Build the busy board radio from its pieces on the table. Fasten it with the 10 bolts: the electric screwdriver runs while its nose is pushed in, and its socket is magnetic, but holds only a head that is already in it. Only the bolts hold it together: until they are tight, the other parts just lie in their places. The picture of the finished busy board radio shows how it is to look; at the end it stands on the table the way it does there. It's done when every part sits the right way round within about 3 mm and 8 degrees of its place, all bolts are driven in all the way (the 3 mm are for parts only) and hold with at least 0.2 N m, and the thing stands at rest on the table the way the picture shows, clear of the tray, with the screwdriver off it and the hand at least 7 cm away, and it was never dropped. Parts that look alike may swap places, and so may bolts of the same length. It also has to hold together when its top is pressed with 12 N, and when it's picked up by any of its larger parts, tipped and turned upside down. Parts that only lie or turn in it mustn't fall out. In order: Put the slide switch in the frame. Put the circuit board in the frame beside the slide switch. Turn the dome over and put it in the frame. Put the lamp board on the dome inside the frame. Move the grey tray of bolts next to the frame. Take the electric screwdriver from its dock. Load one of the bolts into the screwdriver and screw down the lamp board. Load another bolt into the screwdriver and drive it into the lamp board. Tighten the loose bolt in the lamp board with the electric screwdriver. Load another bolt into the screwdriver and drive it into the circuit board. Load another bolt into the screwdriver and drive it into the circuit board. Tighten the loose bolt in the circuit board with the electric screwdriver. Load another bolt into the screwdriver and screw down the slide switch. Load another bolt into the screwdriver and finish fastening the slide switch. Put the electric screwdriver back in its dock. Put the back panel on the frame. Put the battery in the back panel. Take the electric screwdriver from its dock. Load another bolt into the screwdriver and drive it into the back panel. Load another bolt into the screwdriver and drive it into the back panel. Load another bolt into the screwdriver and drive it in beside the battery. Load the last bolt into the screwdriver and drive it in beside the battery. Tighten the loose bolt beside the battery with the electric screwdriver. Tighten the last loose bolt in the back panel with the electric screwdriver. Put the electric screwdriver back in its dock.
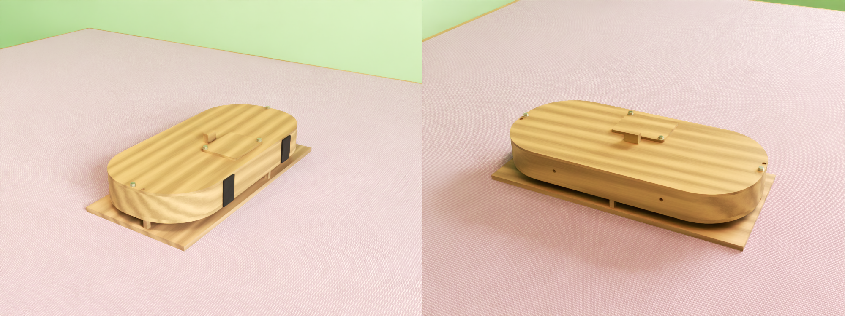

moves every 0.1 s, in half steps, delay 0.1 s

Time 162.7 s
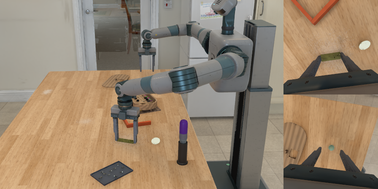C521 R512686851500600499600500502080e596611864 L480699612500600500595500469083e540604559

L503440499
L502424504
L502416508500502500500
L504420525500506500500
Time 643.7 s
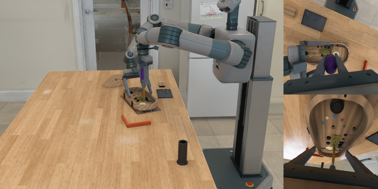C521 R499685726525570433593500536128e525594830 L504666724503600502552500415034e535579646

hold
hold
hold
L502500501
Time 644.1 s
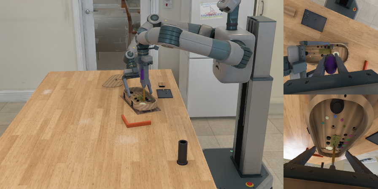C521 R499685726525570433593500536128e525594830 L504666724503600502552500415034e535579646

L502496501
L503494499
hold
hold
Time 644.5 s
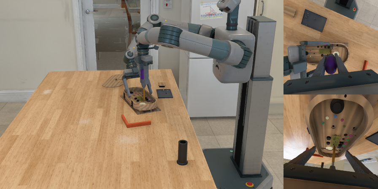C521 R499685726525570433593500536128e525593830 L504665724503600502552500415034e535579646

hold
hold
hold
hold
hold
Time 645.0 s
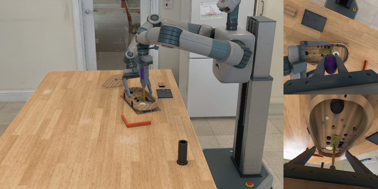C521 R499685726525570433593500536128e526593830 L504665724503600502552500415034e535579646

hold
hold
hold
hold
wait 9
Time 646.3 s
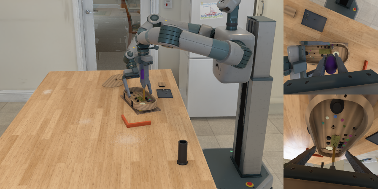C521 R499685726525570433593500536128e525593830 L504665724503600502552500415034e535579646

hold
hold
hold
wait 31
L502496501
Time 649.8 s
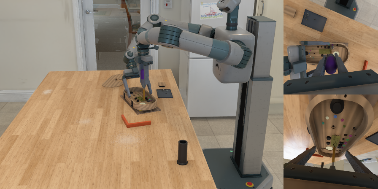C521 R499685726525570433593500536128e526593830 L504665724503600502552500415034e535579646

L503492502
L503486502
L502474501
L503460499
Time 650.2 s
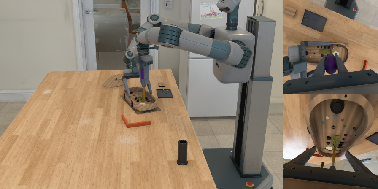C521 R499685726525570433593500536128e526593830 L504665724503600502552500415034e535579646

R502492501 L501446498
R500484504 L503434499e512468502
R497470510 L502422501
R497456517500500500482 L503418502
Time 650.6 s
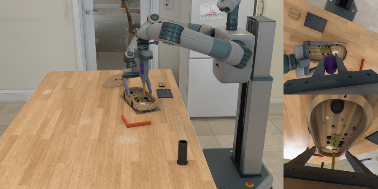C521 R498683726525570433593500536128e526593830 L504656724503600502552500415034e536575646

R496442528 L502428504
R494436538502500501475 L502444501
R501440551505500503500 L502466501
R512450564510502503485e528456544 L503482499
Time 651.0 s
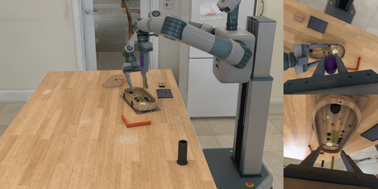C521 R497675731525570433593500536086e528588833 L504645724503600502552500415034e539570646

R534474577516502504500e535460557 L503492499
R556498587522504506485e540466564
R575520591527504509500e541470565
R586528591531506511484e542472563
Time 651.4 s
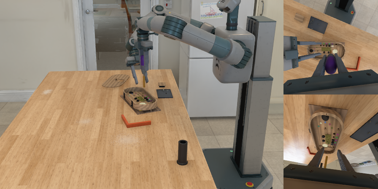C521 R503671744522577440594500534056e534580842 L504644724503600502552500415034e539569646

R592532589533506510500e541472558
R594534590535506511485e540476551
R594536590535506511500e536480546
R596538589535504511485e534488542
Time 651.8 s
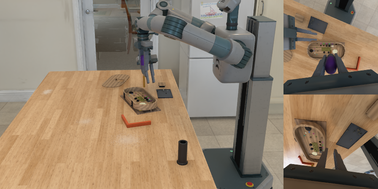C521 R518677758515588454595500530025e541575853 L504644724503600502552500415034e539569646

R591542586533504512500e526500540
R582544579529504510500e519514536
R563548559523504508500e506532529
R544550539516504504500e494548519
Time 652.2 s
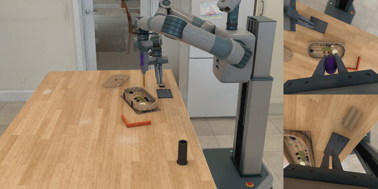C521 R532684772508595470596500528010e547573860 L504644724503600502552500415034e539569646

R525552521510502503500e486562517
R512546511e484566516
R507538504e486562513
R504528500502500501500e490550510
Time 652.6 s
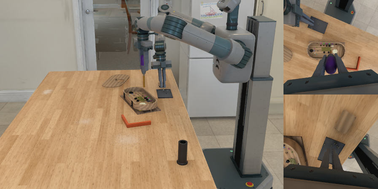C521 R536692776506597475596501526010e546582864 L504644724503600502552500415034e539569646

R503516499
R501506498
hold
hold
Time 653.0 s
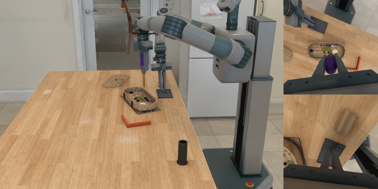C521 R536695776506597475596501526010e545588865 L504644724503600502552500415034e539569646

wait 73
Re501526510
Re503552523
Re507572532
Re507578532
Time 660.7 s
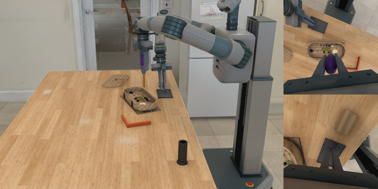C521 R536695776506597475596501527010e545591867 L504644724503600502552500415034e539569646

Re509580528
Re509580524
Re509580521
Re511578518 Le500500504
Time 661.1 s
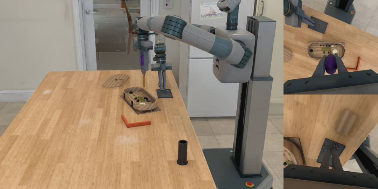C521 R536695776506597475596501526010e547603872 L504645724503600502552500415034e539569646

Re511578513
Re510580510 Le500508504
Re511576509
Re510572503
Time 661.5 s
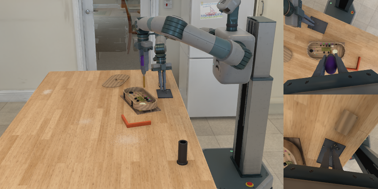C521 R536695776506597475596501527010e549616875 L504645724503600502552500415034e539570646

Re511576501
Re512576500
Re512576495
Re511576493
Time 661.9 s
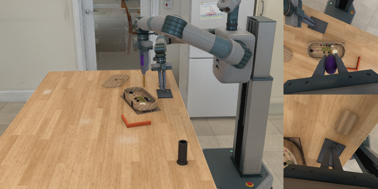C521 R536695776506597475596501526010e550628875 L504644724503600502552500415034e539569646

Re510576490
R502502501511510501500e494560474
R501506503526524503500
R501508503534532505500e453522437
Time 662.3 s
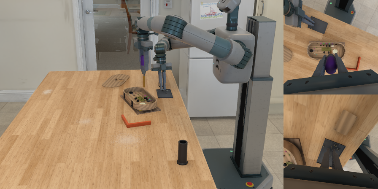C521 R536695776505597478597500524010e552639874 L504644725503600502552500415034e539569646

R500508500527526506500
hold
R502504501
R502504501
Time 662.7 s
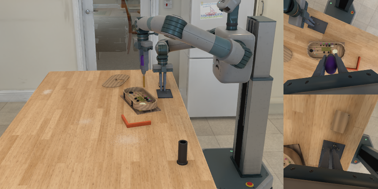C521 R536697777501600490599500511010e546642866 L504644724503600502552500415034e539569646

R502506501
R500506500
R501506498
R501506498
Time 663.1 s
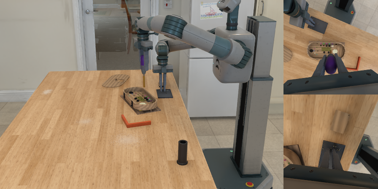C521 R536698777501600491599500511010e546643866 L504644724503600502552500415034e539569646

R503504499
R503504499
R503498499
hold
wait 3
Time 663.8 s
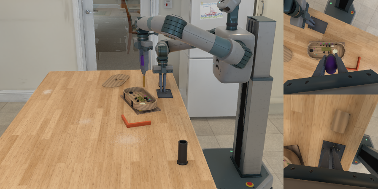C521 R536698777501600491599500511010e546643866 L504644724503600502552500415034e539569646

hold
R502498501500500500497
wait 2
R501498498500500500497
hold
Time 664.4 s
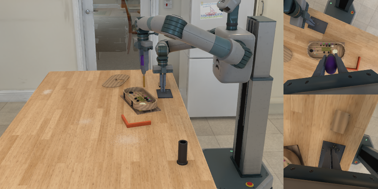C521 R536698777501600491599500511004e547643866 L504644724503600502552500415034e539569646

hold
hold
hold
R503498499500500500507
hold
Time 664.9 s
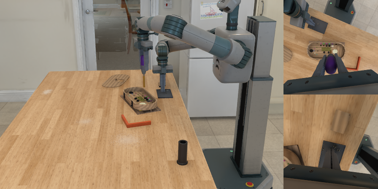C521 R536698777501600491599500511002e546643866 L504644724503600502552500415034e539569646

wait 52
R503498499500500500504 L503496499500500500504
R503492499
R503484499
R501470498500496500500
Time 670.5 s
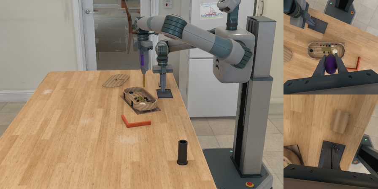C521 R536698777501600491599500511002e546643866 L504644724503600502552500415034e539569646

R501460498497488501500
R500456496494470503500
R499456495488450505500
R499464493482426508500
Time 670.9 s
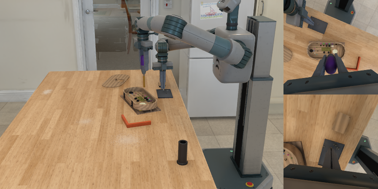C521 R536692776501599489598501520002e546640866 L504644724503600502552500415034e539569646

R499472493476408509500
R499480493473394515500
R501484494470388520500e536498541
R499484493467386525500
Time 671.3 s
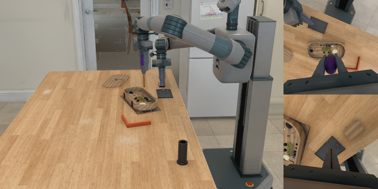C521 R535688775504597477575512565002e549639871 L504644724503600502552500415034e539569646

R501484494465384529500 L503496499
R499484493465386533500 L513494505503498502500
R499484493463388536500 L525490512510498503500
R500484491463390541500 L547486527518496505500
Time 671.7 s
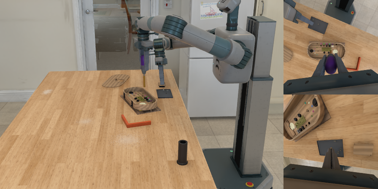C521 R535686775508593463517535592002e555639878 L505644725503600503553501415034e539569646

R500482491461392544500 L566480538527494506500
R500482491461394549500 L586478551534492508500e525496448
R500484491459396552500 L601474562541492509500
R500484491458398557500 L611474568543490509500
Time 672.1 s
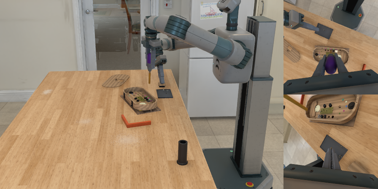C521 R535683774512586450453550573002e561642882 L515642732498598517555516418034e542568640

R500484491456400560500 L612474571544490507500e526498455
R499482493454404564500 L603478566543492506500
R499482495453408566500e528522511 L589486562536494505500
R499484495457418563500 L566500554529496502500
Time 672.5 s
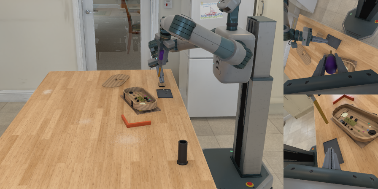C521 R535681772517576438410537522002e567645885 L532638743491591540558537427034e547567633

R499486495460428558500 L545516546520496502500
R500488496469444547500 L524530539
R502490497477460535500 L510540531506500501500e475514527
R504494498488476521500 L501542526
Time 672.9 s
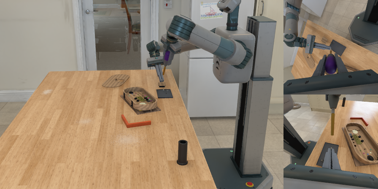C521 R534679772520568429402507480002e571649886 L539641751489586549559545433034e546567633

R504496498494488510500 L497540521
L498532515
L497522510
hold
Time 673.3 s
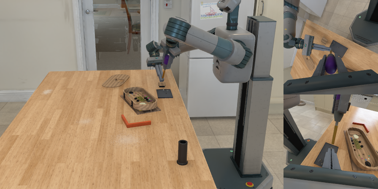C521 R534678772521567428404500472002e571650886 L539648755489586550558546433034e542570638

hold
hold
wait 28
L503498499500498500490
L505500503
